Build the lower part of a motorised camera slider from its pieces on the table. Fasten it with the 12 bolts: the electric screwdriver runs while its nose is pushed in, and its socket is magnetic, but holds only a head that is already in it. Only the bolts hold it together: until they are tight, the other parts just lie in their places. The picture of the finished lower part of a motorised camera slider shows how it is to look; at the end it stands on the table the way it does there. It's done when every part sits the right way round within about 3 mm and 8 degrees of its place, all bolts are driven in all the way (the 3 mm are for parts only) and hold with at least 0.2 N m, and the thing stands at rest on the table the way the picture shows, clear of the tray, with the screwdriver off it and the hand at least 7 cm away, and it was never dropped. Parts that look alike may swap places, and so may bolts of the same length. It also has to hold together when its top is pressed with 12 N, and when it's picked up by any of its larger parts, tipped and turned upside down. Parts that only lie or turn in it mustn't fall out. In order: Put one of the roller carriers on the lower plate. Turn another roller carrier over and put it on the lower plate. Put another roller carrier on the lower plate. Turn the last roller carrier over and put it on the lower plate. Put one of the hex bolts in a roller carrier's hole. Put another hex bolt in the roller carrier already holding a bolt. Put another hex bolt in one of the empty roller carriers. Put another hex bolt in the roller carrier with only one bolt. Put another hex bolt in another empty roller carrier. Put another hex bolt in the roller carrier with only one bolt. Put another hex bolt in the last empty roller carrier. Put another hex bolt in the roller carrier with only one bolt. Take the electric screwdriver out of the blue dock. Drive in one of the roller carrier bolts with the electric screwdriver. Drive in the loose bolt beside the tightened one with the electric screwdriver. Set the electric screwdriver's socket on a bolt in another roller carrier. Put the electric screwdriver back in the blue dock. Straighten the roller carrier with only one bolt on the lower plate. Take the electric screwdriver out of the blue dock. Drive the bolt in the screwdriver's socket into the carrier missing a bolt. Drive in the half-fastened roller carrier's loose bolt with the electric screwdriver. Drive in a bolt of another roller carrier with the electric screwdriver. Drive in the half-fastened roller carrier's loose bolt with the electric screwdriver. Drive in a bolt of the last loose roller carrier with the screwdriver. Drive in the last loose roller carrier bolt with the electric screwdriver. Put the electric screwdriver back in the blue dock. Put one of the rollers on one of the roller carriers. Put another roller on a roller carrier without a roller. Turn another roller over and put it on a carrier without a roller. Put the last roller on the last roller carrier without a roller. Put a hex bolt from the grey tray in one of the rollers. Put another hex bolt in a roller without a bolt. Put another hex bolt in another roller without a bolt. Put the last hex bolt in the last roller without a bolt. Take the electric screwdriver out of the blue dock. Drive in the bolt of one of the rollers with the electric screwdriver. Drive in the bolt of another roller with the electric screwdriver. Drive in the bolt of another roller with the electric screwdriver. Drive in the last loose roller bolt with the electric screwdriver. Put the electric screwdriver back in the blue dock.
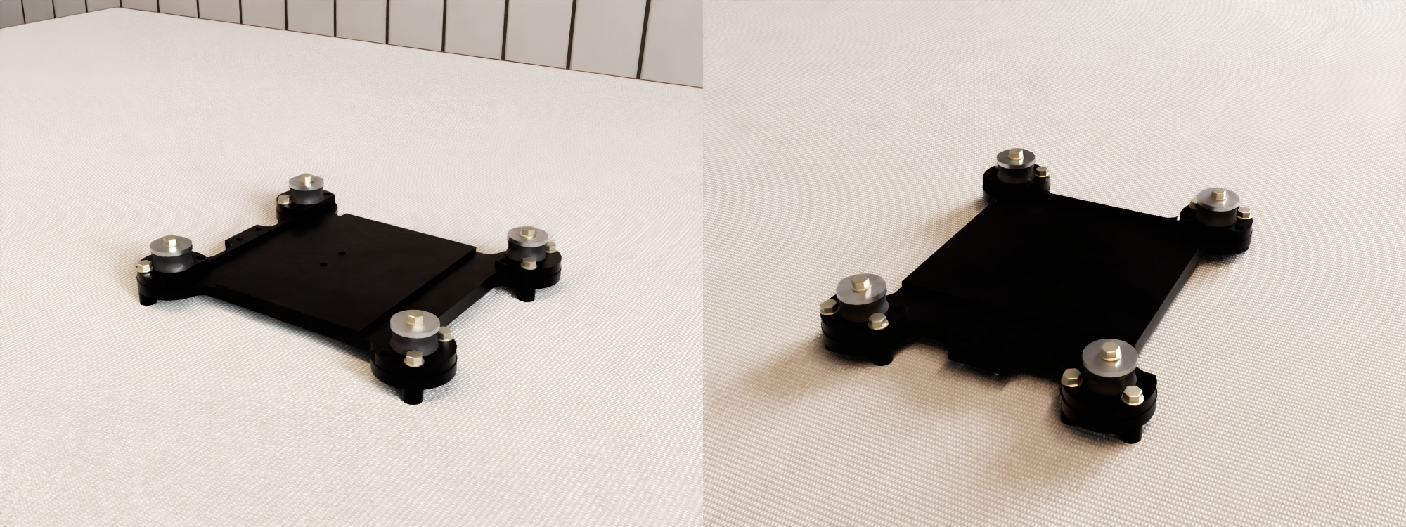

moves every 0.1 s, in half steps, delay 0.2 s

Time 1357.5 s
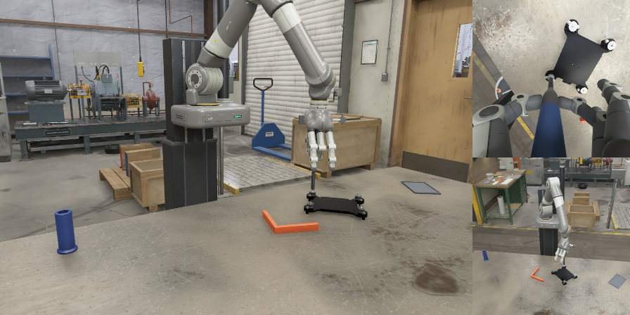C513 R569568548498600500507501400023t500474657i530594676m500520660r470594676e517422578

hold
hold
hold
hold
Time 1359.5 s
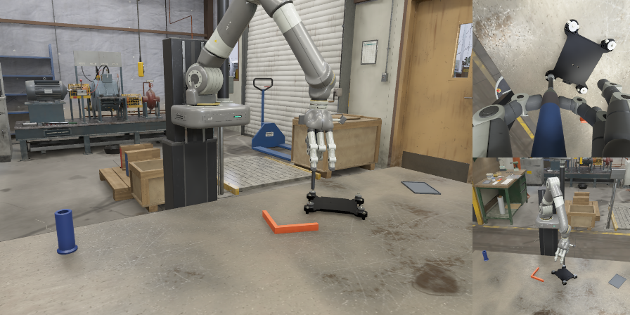C513 R569568548498600500507501400023t500474657i530594676m500520660r470594676e517422578

hold
hold
hold
hold
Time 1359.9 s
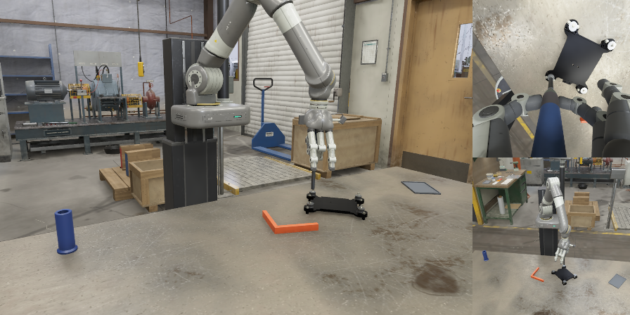C513 R569568548498600500507501400023t500474657i530594676m500520660r470594676e517422578

hold
hold
hold
hold
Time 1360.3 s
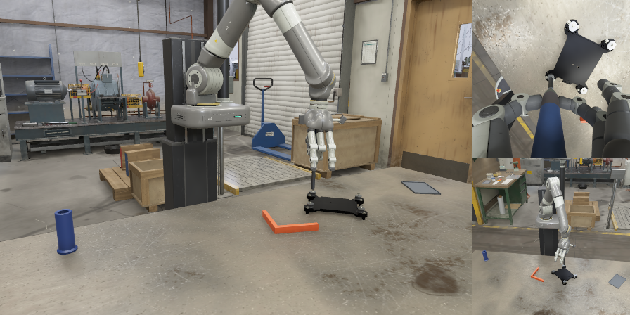C513 R569568548498600500507501400023t500474657i530594676m500520660r470594676e517422578

hold
hold
hold
hold
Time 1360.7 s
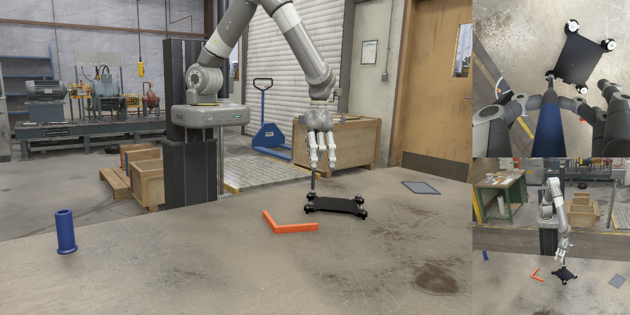C513 R569568548498600500507501400023t500474657i530594676m500520660r470594676e517422578

hold
hold
hold
hold
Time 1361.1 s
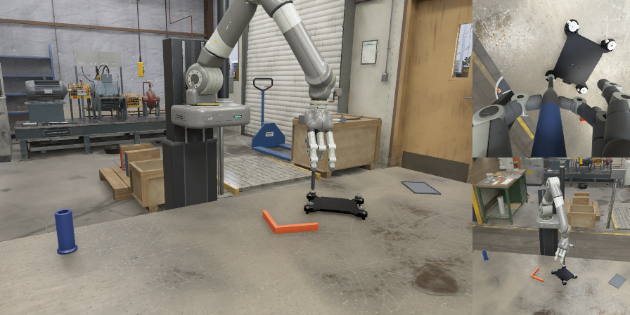C513 R569568548498600500507501400023t500474657i530594676m500520660r470594676e517422578

hold
hold
hold
hold
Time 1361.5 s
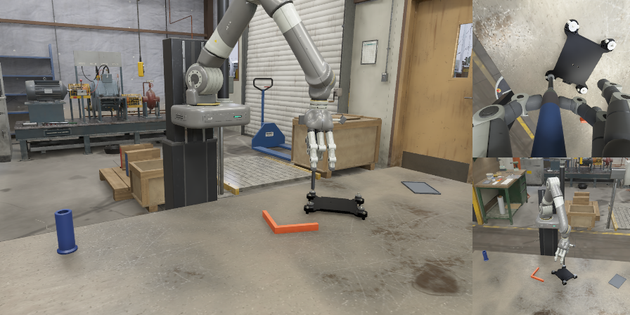C513 R569568548498600500507501400023t500474657i530594676m500520660r470594676e517422578

hold
hold
hold
hold
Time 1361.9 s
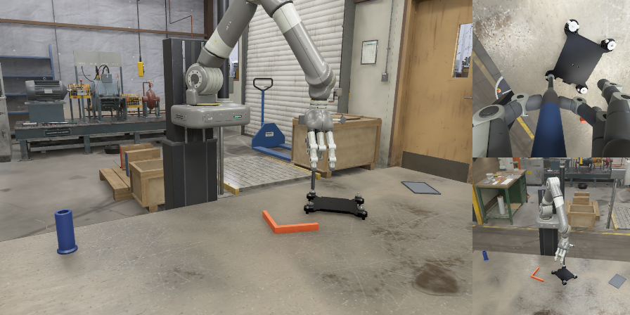C513 R569568548498600500507501400023t500474657i530594676m500520660r470594676e517422578

hold
hold
hold
hold
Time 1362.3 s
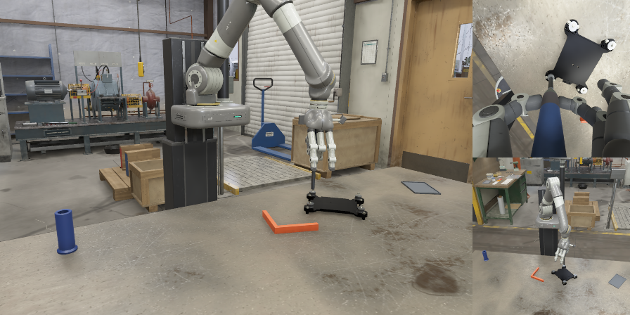C513 R569568548498600500507501400023t500474657i530594676m500520660r470594676e517422578

hold
hold
hold
hold
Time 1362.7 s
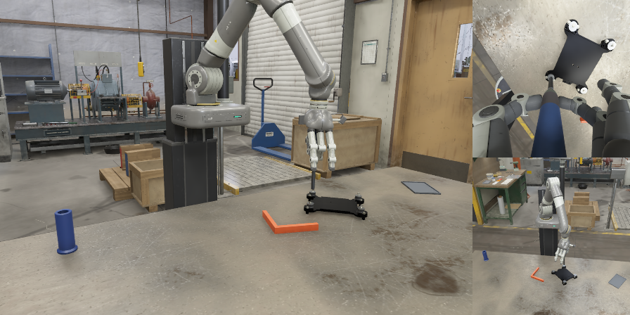C513 R569568548498600500507501400023t500474657i530594676m500520660r470594676e517422578

hold
hold
hold
hold
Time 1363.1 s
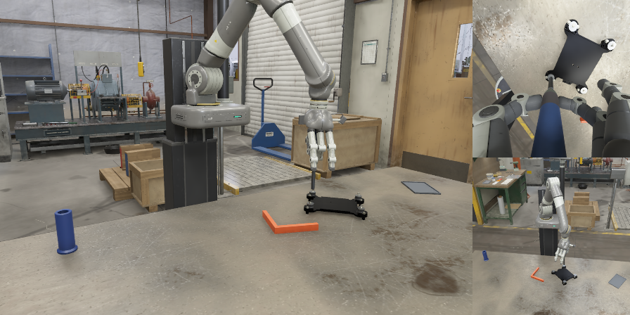C513 R569568548498600500507501400023t500474657i530594676m500520660r470594676e517422578

hold
hold
hold
hold
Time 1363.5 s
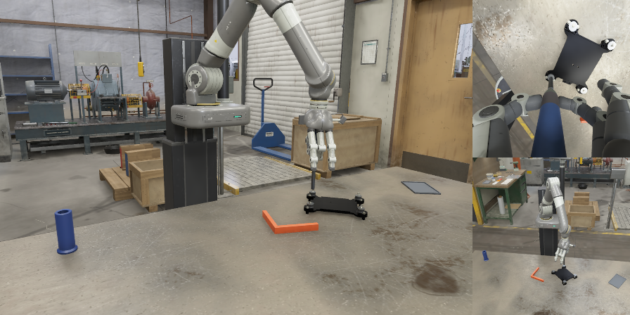C513 R569568548498600500507501400023t500474657i530594676m500520660r470594676e517422578

hold
hold
hold
hold
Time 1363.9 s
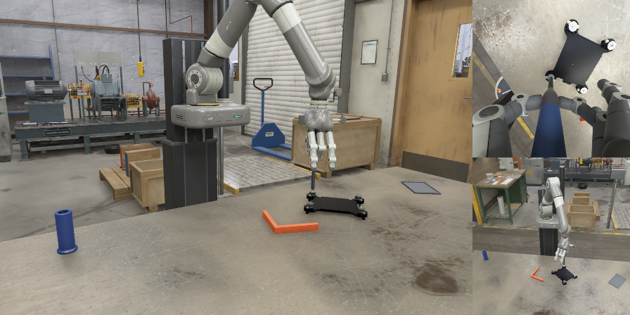C513 R569568548498600500507501400023t500474657i530594676m500520660r470594676e517422578

hold
hold
hold
hold
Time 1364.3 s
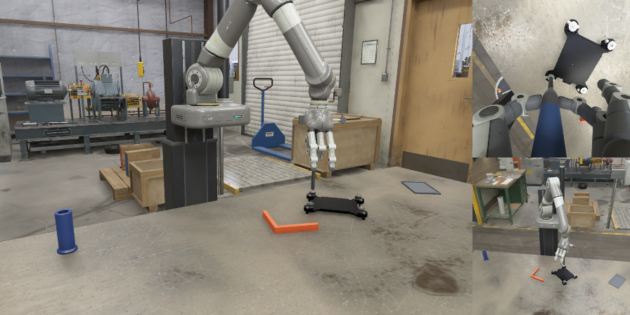C513 R569568548498600500507501400023t500474657i530594676m500520660r470594676e517422578

hold
hold
hold
hold
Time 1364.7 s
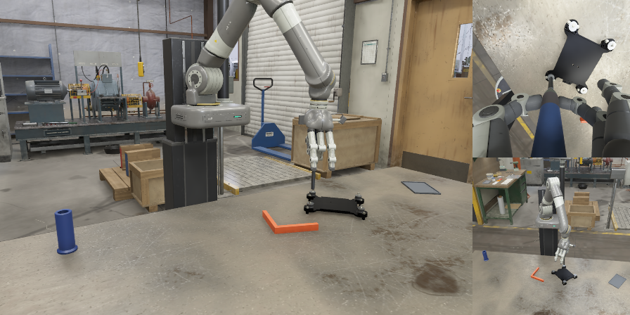C513 R569568548498600500507501400023t500474657i530594676m500520660r470594676e517422578

hold
hold
hold
hold
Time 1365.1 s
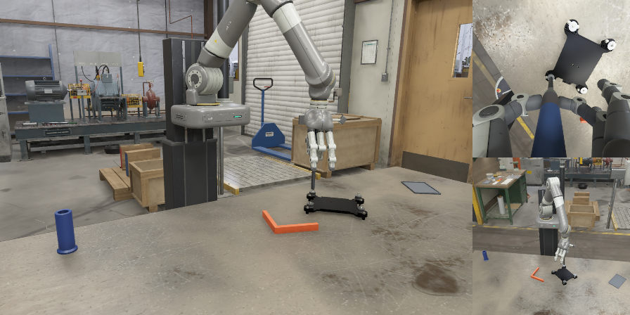C513 R569568548498600500507501400023t500474657i530594676m500520660r470594676e517422578

hold
hold
hold
hold
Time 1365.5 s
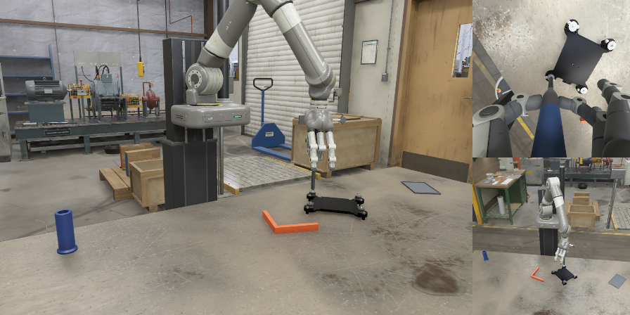C513 R569568548498600500507501400023t500474657i530594676m500520660r470594676e517422578

hold
hold
hold
hold
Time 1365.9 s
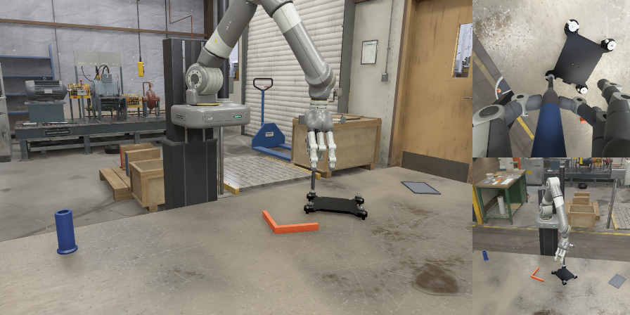C513 R569568548498600500507501400023t500474657i530594676m500520660r470594676e517422578

hold
hold
hold
hold
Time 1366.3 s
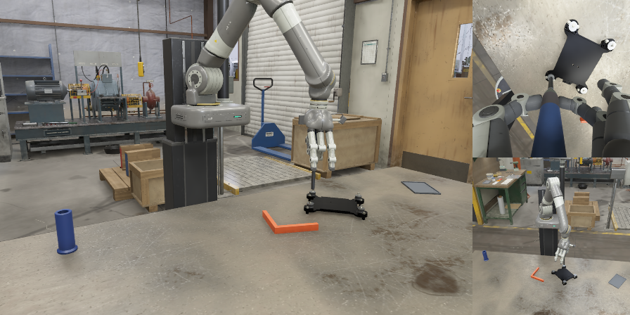C513 R569568548498600500507501400023t500474657i530594676m500520660r470594676e517422578

hold
hold
hold
hold
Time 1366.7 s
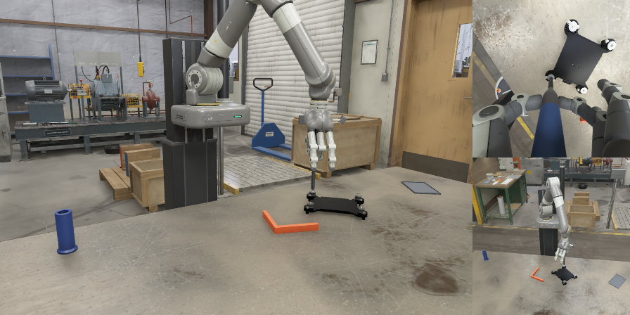C513 R569568548498600500507501400023t500474657i530594676m500520660r470594676e517422578

hold
hold
hold
hold
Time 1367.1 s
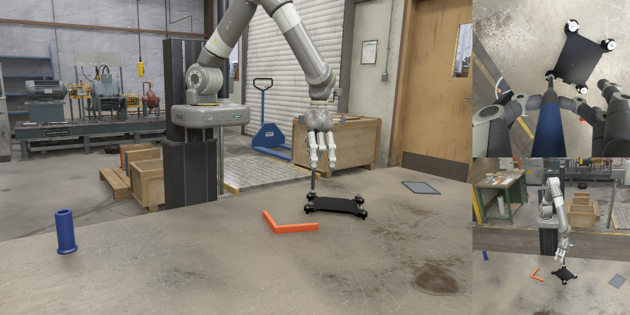C513 R569568548498600500507501400023t500474657i530594676m500520660r470594676e517422578

hold
hold
hold
hold
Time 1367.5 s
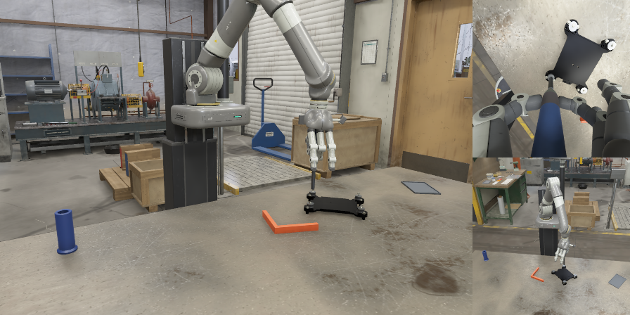C513 R569568548498600500507501400023t500474657i530594676m500520660r470594676e517422578

hold
hold
hold
hold
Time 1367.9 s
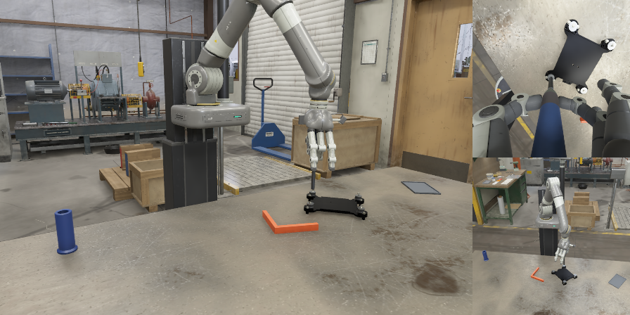C513 R569568548498600500507501400023t500474657i530594676m500520660r470594676e517422578

hold
hold
Rt500516492
hold
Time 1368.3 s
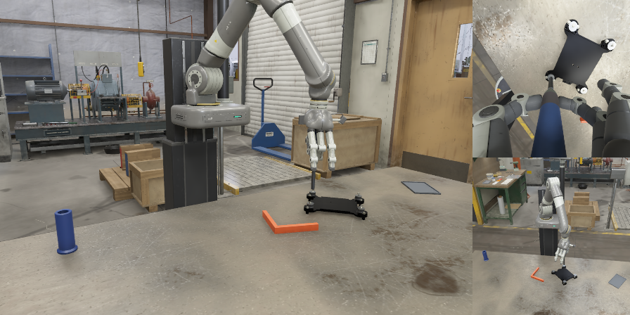C513 R569568548498600500507501400023t500474657i530594676m500520660r470594676e517422578

hold
hold
hold
hold
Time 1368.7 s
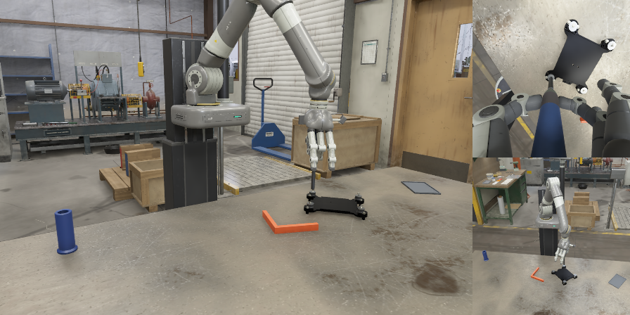C513 R569568548498600501507501400023t500474657i530594676m500520660r470594676e517422578

hold
hold
hold
hold
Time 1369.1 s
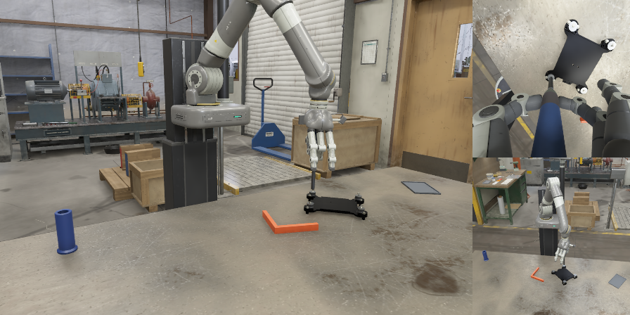C513 R569568548498600501507501400023t500474657i530594676m500520660r470594676e517422578

hold
R500498500
R500494500
Rm500476486
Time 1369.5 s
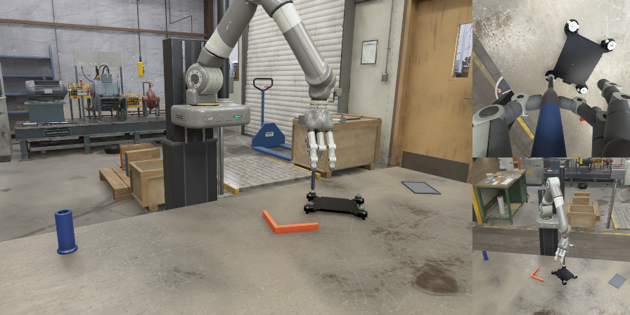C513 R569568548498600501507501400023t500474657i530594676m500520660r470594676e517422578

hold
hold
hold
hold
hold
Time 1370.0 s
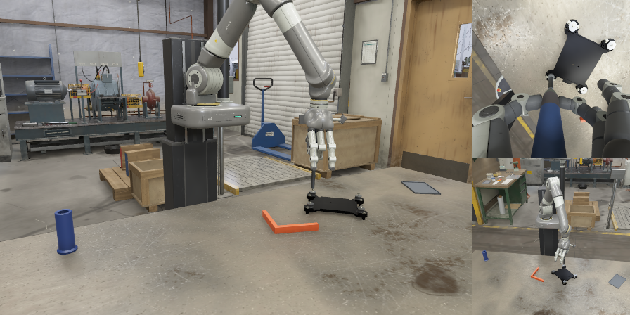C513 R569568548498600501507501400023t500474657i530594676m500520660r470594676e516422578

hold
hold
hold
hold
hold
hold
hold
hold
hold
hold
hold
hold
hold
hold
hold
hold
hold
hold
hold
hold
hold
hold
hold
hold
R502498499
R503498497
hold
hold
hold
hold
hold
hold
hold
hold
hold
hold
hold
hold
hold
hold
hold
hold
hold
hold
hold
hold
hold
hold
hold
hold
hold
hold
hold
hold
hold
hold
hold
R500498500
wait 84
R500498500
hold
hold
R500498500
hold
hold
